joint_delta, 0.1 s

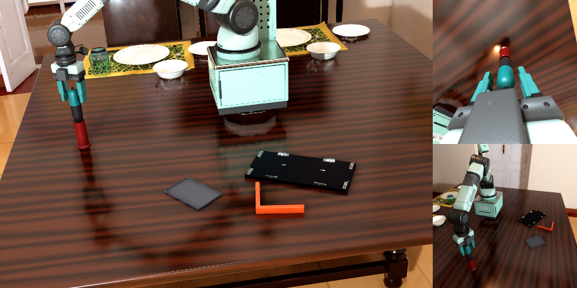R joints 70 52 -18 78 18 53 -66, 98 -603 186, 0 0 -100, -44 -90 0, 58. Camera 1885 -324 947, -87 9 -49, 14 99 -6

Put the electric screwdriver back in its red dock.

R496466493493489540507500
